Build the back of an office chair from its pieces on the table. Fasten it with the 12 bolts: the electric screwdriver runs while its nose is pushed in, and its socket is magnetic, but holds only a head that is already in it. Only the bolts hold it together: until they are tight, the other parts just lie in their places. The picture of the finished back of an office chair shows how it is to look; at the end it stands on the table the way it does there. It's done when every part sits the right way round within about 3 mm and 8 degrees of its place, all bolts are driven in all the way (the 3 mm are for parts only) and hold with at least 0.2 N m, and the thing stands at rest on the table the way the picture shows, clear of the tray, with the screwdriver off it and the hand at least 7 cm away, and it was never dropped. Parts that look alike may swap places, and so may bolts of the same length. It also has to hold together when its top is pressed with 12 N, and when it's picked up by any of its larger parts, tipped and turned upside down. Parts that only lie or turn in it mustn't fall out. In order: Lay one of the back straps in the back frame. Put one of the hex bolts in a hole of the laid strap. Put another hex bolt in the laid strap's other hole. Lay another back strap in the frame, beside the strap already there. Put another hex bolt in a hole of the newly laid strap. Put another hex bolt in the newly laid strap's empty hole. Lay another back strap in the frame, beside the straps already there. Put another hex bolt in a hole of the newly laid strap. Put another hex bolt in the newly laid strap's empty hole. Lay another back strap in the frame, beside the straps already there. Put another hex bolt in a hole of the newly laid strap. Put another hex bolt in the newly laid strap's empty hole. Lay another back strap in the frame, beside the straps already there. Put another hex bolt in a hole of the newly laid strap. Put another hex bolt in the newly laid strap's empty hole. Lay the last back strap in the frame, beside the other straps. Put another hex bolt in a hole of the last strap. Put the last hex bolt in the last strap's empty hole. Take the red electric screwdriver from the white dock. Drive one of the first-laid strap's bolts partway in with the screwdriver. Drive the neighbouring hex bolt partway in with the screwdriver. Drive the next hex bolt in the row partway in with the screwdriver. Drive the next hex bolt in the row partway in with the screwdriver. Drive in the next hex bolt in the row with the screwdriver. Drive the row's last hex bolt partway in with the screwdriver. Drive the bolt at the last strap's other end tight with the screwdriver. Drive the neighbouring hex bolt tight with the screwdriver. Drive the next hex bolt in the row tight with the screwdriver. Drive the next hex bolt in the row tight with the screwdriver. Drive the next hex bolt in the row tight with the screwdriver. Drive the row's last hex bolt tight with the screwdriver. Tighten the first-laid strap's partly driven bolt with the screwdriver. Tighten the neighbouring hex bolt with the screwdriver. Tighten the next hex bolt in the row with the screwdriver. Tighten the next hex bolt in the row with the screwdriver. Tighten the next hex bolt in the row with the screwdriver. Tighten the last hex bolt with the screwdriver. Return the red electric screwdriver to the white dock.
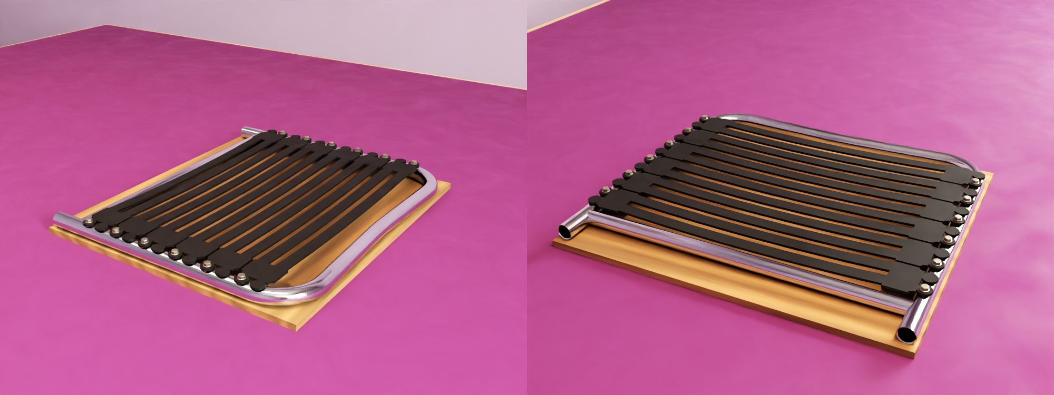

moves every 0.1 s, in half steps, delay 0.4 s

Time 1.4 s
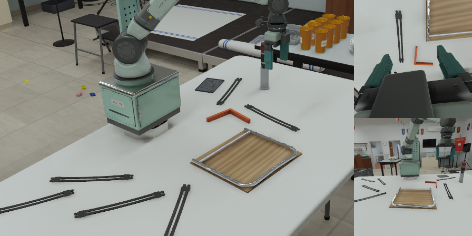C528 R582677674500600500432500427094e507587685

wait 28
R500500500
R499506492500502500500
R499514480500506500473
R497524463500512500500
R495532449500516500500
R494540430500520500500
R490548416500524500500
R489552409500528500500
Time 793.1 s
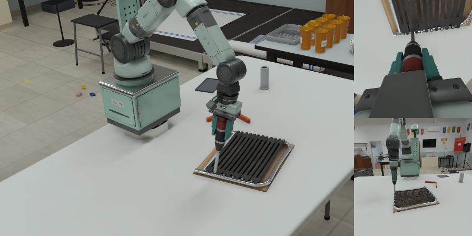C528 R521707602482598500585515450037e492593646

R470496500499500478500
R480496501498502486500
R492498501
hold
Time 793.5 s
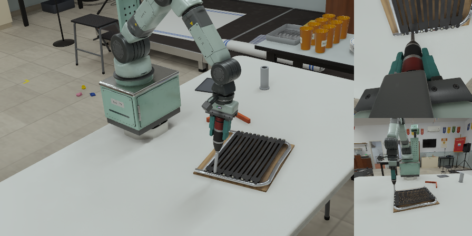C528 R518707602491600500586508450037e484589645

R498498498500500500500
hold
hold
hold
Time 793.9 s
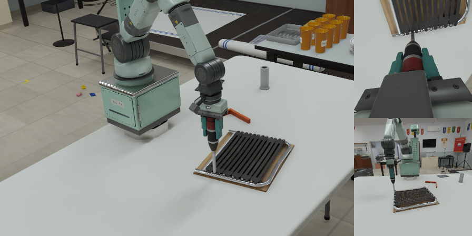C528 R515707602500600500586500450037e480587644

hold
hold
hold
hold
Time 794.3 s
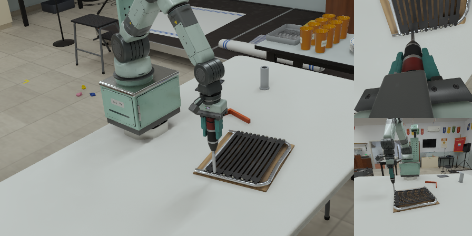C528 R515707602500600500586500450037e480587644

hold
hold
hold
hold
R500500500
R500506500
R500514500
R500516500500500500500
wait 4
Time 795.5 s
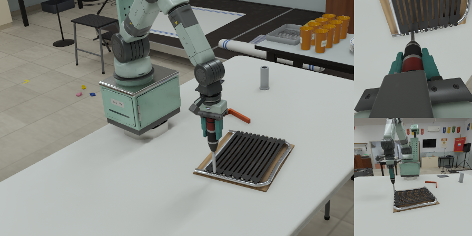C528 R515707602500600500586500450037e480588644

hold
hold
hold
hold
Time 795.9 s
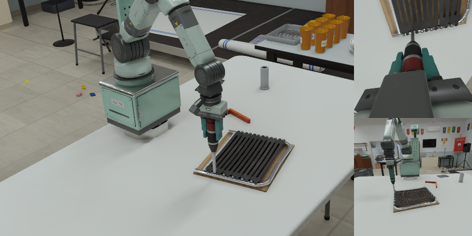C528 R515708602500600501586500450037e480588643

hold
hold
hold
hold
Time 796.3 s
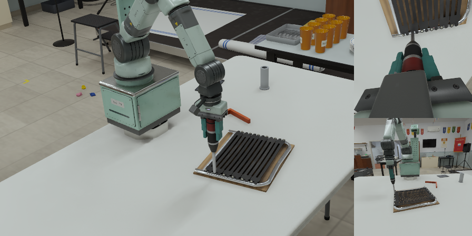C528 R515708602500600501586500450037e480588643

hold
hold
hold
hold
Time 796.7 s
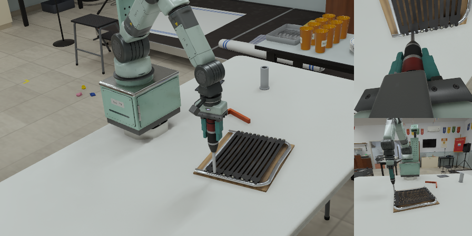C528 R515708602500600501586500450037e480588643

hold
hold
hold
hold
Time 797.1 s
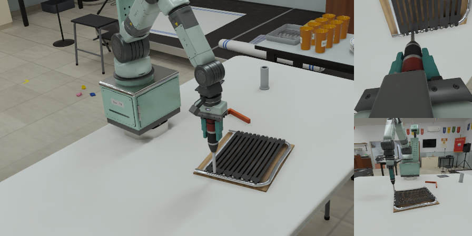C528 R515708602500600501586500450037e480588643

hold
hold
hold
hold
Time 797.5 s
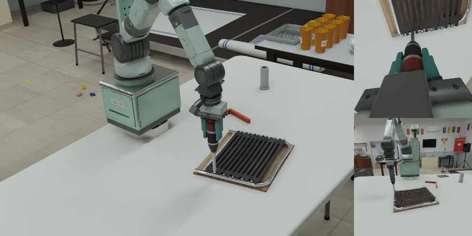C528 R515708602500600500586500450037e480588643

hold
hold
hold
hold
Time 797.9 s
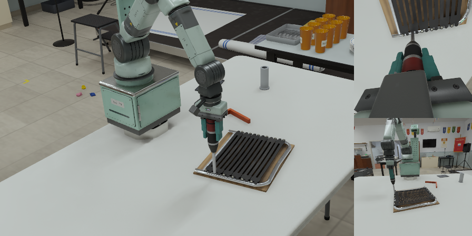C528 R515708602500600500586500450037e480588643

hold
hold
hold
hold
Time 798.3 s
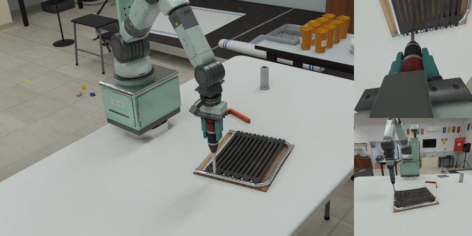C528 R515708602500600500587500450037e480588643

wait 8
R500498500500494500500
R500490502500488500500
R502488502498488500500
hold
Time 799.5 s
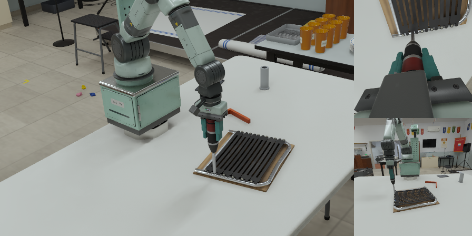C528 R515708602500600500586500450037e480588643

hold
hold
hold
hold
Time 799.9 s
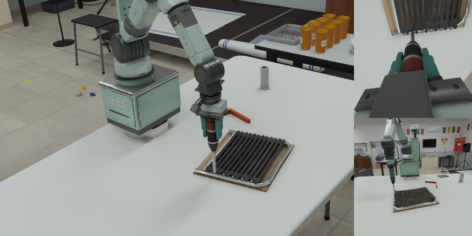C528 R515706602500600500590500456037e479587644

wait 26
R498496500
R498492502
R495486503
R491480507498502498500
R482476512497502495500
R473474516495504493500
R467474522493504491500
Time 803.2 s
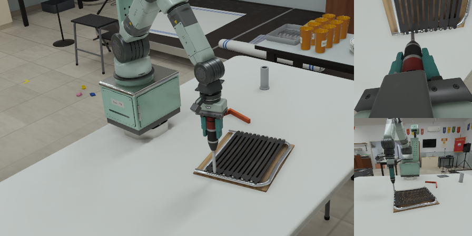C528 R515706602500600500590500456037e479586645

R460474527493506489500
R460476527493506489500
R467478522493504491500
R473482518495504493500
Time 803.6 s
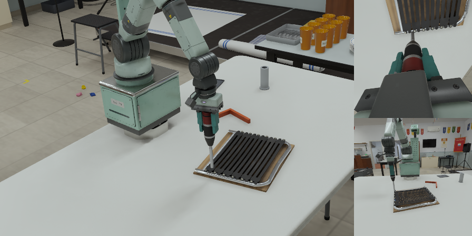C528 R511702605503600497589496454037e475582648

R482486514497502495500
R489490508498502498500
hold
hold
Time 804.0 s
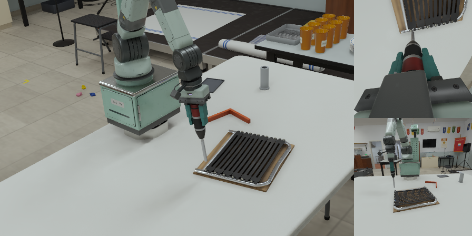C528 R503697610511599491586486451037e465574656

hold
hold
hold
hold
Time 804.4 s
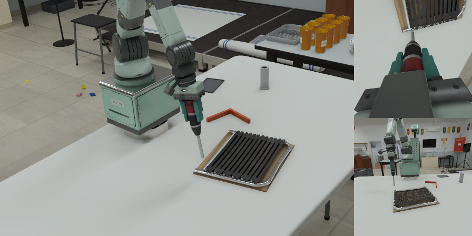C528 R501695612512599490585484450037e463573658

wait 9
R500504498
R503522496
R507544493
R509554495
R507540497
R502516498
R500502498
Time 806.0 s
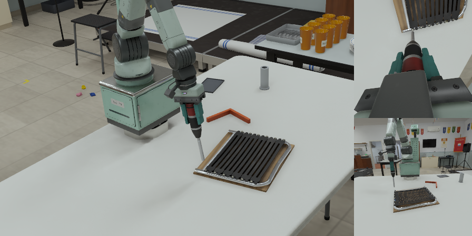C528 R501700611512599490585484450037e465576654

R500498500
hold
hold
hold
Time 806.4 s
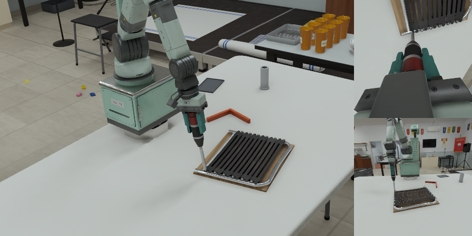C528 R502706610512599490585484450037e468579650

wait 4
R500502500
R500508500
R500510500
R500506500
hold
hold
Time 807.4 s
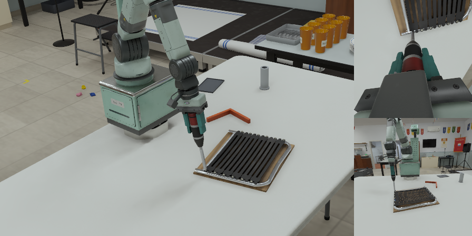C528 R502707610512599490585484450037e468579649

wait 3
R505504497503500505500
R512502490509500509500
R520500485512500514500
R523498483512500516500
R522496485510500516500
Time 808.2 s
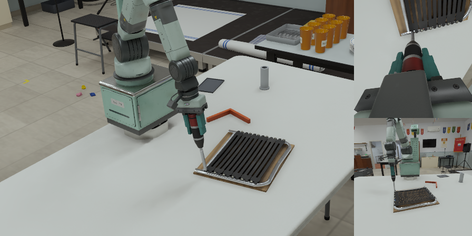C528 R502707610513599490585484450037e469580649

R513498492505500509500
hold
hold
hold
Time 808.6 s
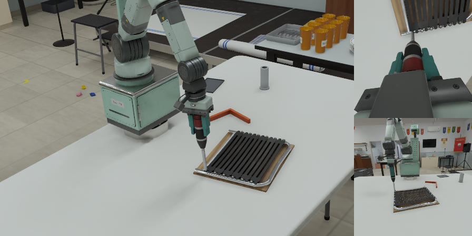C528 R506706607502600499586497450037e475583647

hold
hold
R500498498
hold
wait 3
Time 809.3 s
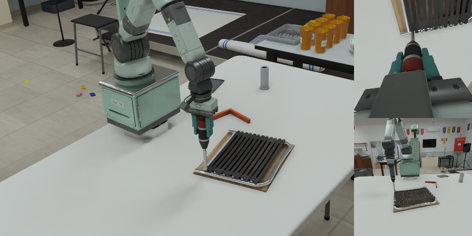C528 R507707606500600500586500450037e476584646

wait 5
R500504500
R500512500
R500516500
R500512500
hold
hold
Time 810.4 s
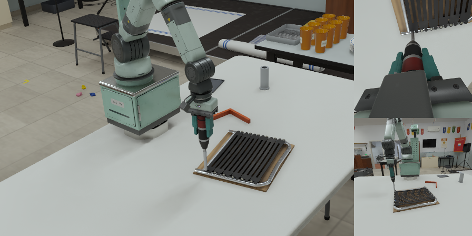C528 R507707606500600500586500450037e476584646

hold
hold
hold
hold
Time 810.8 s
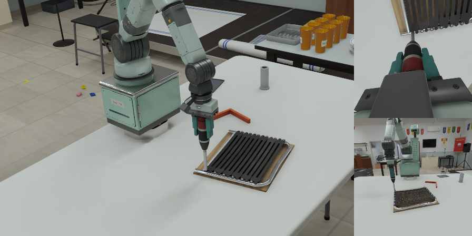C528 R507708606500600500586501450037e476585645

hold
hold
hold
hold
